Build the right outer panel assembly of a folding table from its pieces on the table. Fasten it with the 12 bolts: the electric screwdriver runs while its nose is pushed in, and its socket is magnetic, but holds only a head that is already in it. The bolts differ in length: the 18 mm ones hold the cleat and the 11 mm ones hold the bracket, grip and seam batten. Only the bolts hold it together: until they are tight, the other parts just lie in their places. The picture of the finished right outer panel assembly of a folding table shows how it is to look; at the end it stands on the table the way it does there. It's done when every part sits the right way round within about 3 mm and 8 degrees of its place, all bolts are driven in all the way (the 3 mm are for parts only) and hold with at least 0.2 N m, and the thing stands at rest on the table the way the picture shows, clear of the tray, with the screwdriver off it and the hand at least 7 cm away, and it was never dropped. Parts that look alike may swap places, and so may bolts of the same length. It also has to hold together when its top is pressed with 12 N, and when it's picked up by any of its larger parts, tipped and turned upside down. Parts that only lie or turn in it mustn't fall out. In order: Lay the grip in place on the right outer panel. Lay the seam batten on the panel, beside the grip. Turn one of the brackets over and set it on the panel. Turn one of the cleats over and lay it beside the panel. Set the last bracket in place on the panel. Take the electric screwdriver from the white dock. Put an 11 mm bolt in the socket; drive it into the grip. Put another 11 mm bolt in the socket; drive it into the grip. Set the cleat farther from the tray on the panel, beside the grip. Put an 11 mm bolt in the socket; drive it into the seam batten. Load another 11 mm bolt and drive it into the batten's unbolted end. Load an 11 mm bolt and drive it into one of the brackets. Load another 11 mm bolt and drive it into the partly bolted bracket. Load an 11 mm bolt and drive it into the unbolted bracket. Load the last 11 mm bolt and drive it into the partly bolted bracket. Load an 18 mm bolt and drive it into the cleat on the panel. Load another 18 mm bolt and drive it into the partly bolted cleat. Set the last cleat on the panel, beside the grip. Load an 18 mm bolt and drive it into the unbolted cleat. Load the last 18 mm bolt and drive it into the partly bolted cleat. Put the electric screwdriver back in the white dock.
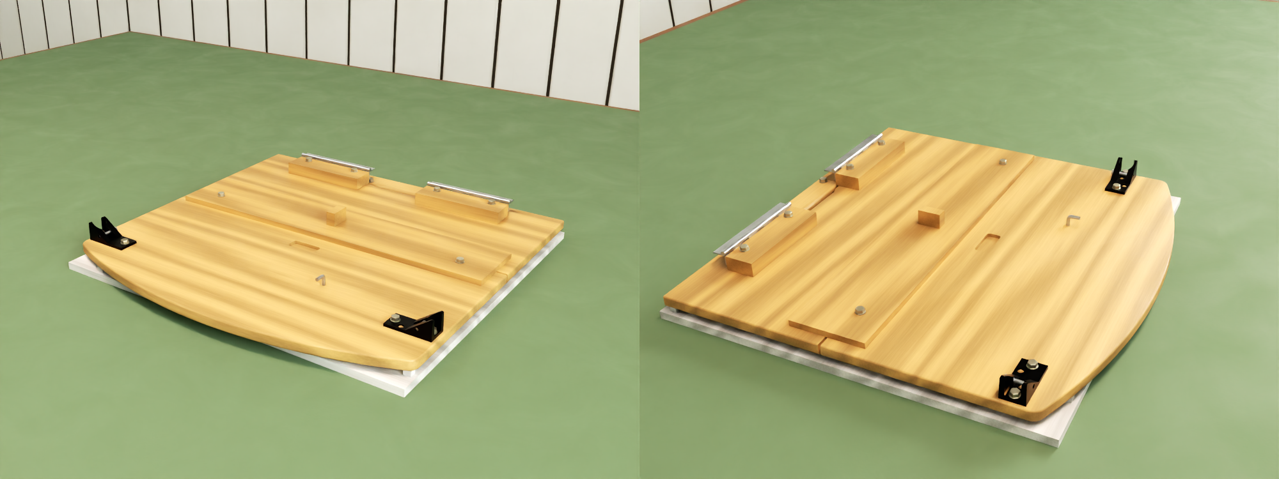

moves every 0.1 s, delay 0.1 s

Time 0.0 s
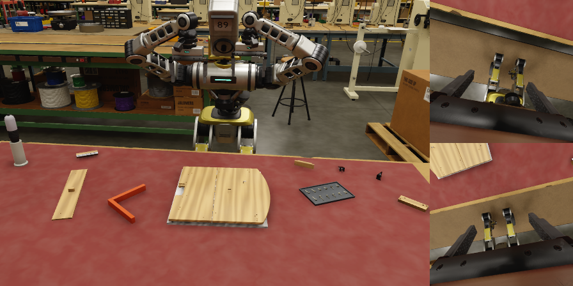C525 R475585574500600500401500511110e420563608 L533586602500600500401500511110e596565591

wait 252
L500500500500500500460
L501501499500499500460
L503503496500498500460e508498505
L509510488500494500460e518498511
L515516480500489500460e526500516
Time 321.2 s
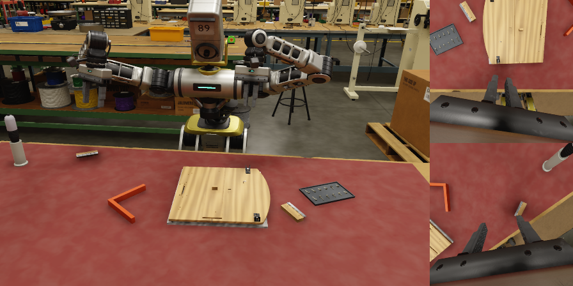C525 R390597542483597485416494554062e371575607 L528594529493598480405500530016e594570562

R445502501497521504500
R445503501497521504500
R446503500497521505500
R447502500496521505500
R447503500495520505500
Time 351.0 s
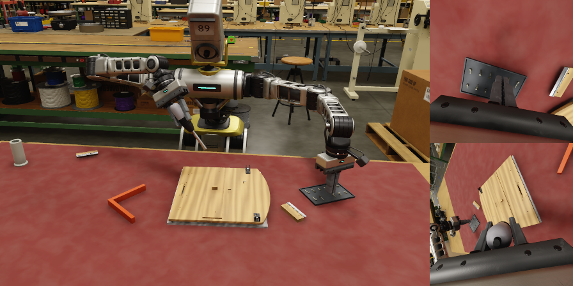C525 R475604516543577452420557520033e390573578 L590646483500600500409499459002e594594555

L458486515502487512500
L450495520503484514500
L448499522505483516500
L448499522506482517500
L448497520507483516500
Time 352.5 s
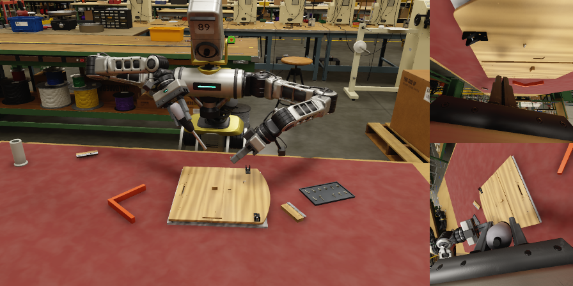C525 R475603516543576452420557519033e389572578 L511635511427568505481487403002e601600561

L467497510507494508500
L478498505
L488499502501499502500
L495500500
L499500500
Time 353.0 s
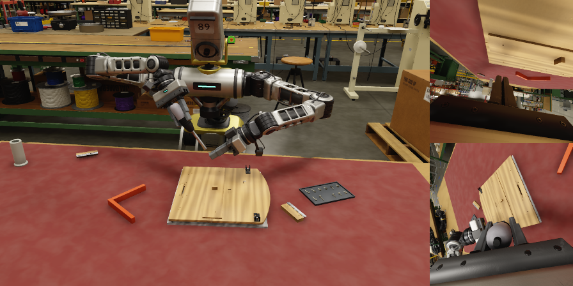C525 R475604516543577452420557520033e389572578 L496634516419558505491497400002e597602558

hold
hold
L500500500
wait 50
L499499500
L498497501
L497495502
L496493502
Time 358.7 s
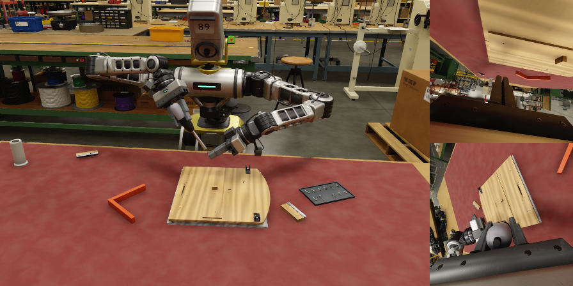C525 R475604516543577452420557520033e389572578 L495634516418557505491497400002e597602557

L496493501
L497495500
L498497500
hold
L498499501
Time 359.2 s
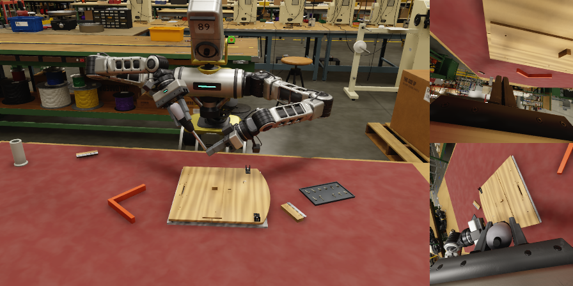C525 R475603516543576452420557520033e389572578 L493631516418557505491497400002e596601557

hold
L498499500
L498500500
L498500500
hold
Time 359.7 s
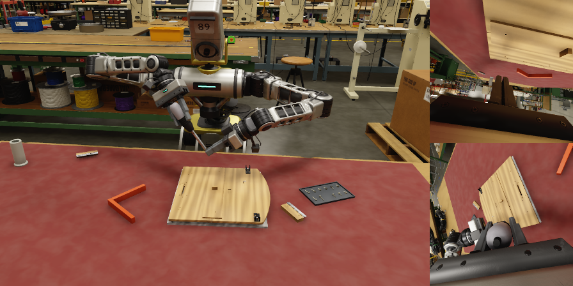C525 R474603516542577452420557520033e389572578 L493631516418558505491497400002e596601556

L500499500
hold
hold
hold
hold
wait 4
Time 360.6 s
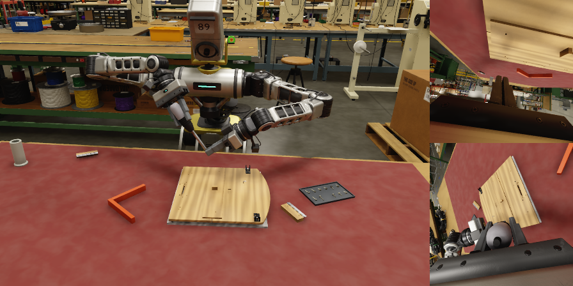C525 R475603516543577452420557520033e389572578 L493631516418558505491497400002e596601556

hold
L500499500500500496500
L500499500499500492500
R501499500499498500500 L501498500499501489500
R502499500497495500500 L501498500501503488500
R502499499494491500500 L501499500503506491500
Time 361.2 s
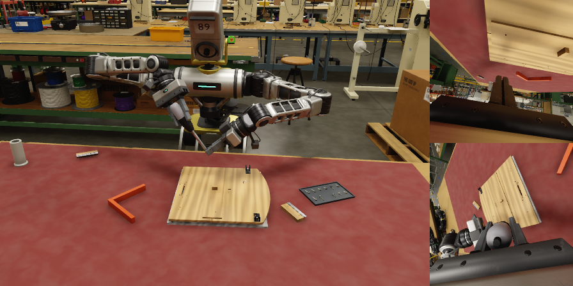C525 R475603516543576452420557519033e389572578 L493631517425566505490497401002e594597554

R502499500491487500500 L500500500506509496500
R502499500490485501500 L499500501508511499500
R502499500490484501500 L499500501508511500500
R503498500490484501500 L499499501507511499500
R503498500490485501500 L500500501507511499500
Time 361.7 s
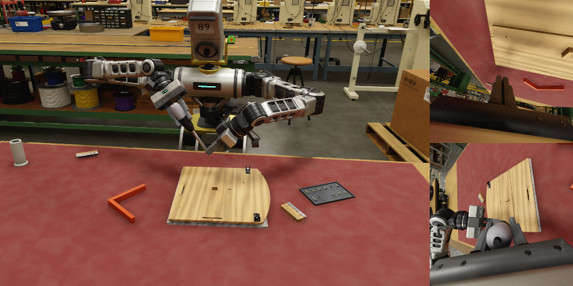C525 R476603516553570451418556490033e386577579 L493630517433570524475509404002e586597549

R502499500490485501500 L499500501508511499500
R502499500490485501500 L499500501508511499500
R502499501490485501500 L499500501507511499500
R502499501490487500500 L500500501506510500500
R501499501494491500500 L500500501505506500500
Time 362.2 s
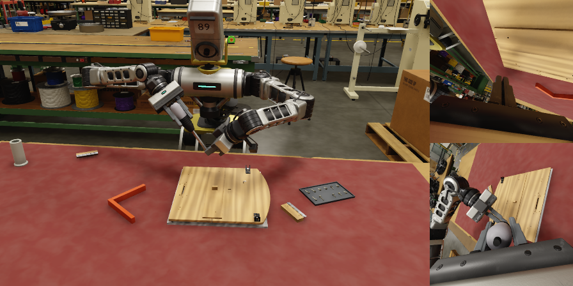C525 R477602516564562455423548458033e383583580 L493630517442567546456522413002e574598544

R501499500497496500500
L500500500
hold
hold
hold
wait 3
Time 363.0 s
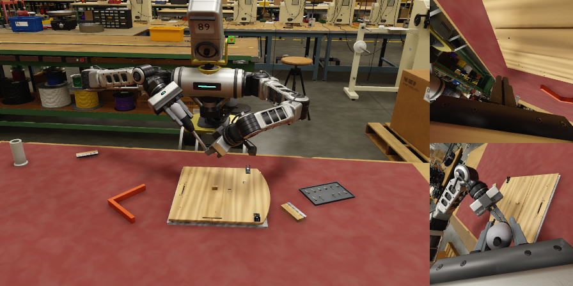C525 R477602516567560457427545449033e382585580 L493630517445565552452526416002e571598543

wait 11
L500500501500500500512
hold
hold
hold
hold
hold
hold
hold
L501500499
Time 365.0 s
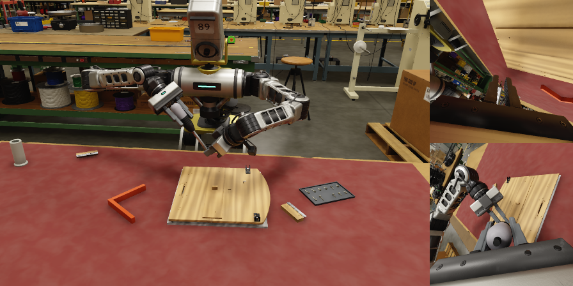C525 R477602516568560457427546449033e382585580 L493630517445565552452526416014e571599543

L505500497
L510498494
L515495490
L514494489
R499499498501501501500 L509496493
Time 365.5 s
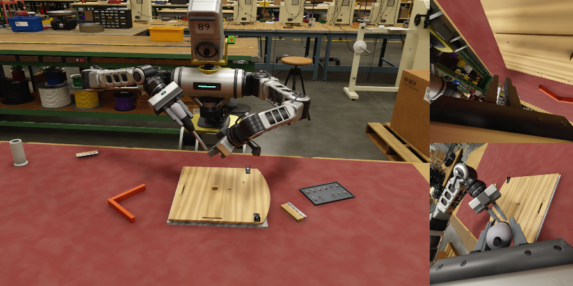C525 R477602516568560457427546449033e382585580 L497629514445565552452526416014e572598543

R499500490502503504500 L506496496500501500496
R498502478504505509500e518484486 L509493494499501500500
R497505465506509515500 L517493490496502499500e502491501
R495505455507512519500 L528496488493503498500
R495505451507514522500 L538500486490505497500
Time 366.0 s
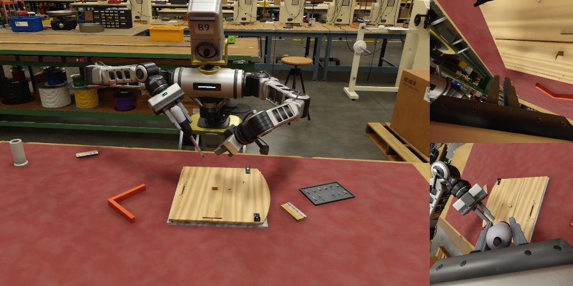C525 R476604507555571456418538457033e390579575 L503626510446566552450524417010e572596543

R494507453507515522500 L546506485487507496500
R494508458506514520500 L551508485485509496500
R493511463504512517500 L553509486485510495500
R495515472503508513500 L552509485485510494500
R496518484502505508500 L552508485485510494500
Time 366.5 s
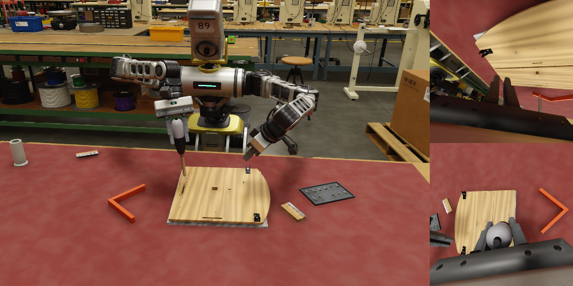C525 R474608483514589457402507483033e420570561 L528629503457581541440508420010e580593546

R498516494 L552508486486510494500
R499510499 L550509487487510494500e514494509
R500504500e500503500 L549510487488511493500
R500500500 L550509485488511493500
L552509485487512492500
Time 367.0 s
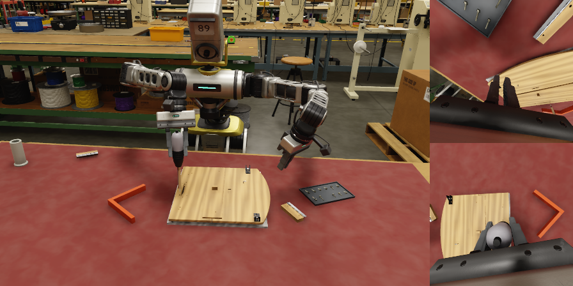C525 R473615479506591458401501487033e426574559 L556634496474593525426497432010e589590551

L553512485487512491500
L553510484488512491500
L554508484489512491500
L548510485490510492500
L537515489492508493500
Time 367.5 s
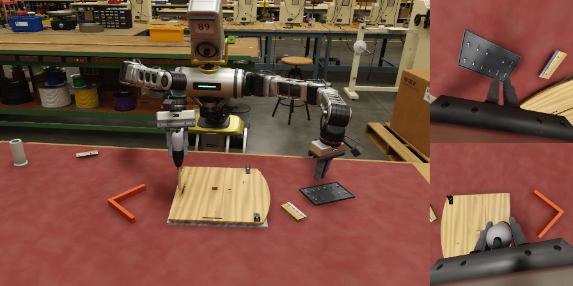C525 R473615479506591458401501487033e426573559 L585639488492599508413497451010e594590555

L524519493495506495500
L512521496
L505518499499501499500
L501511500
hold
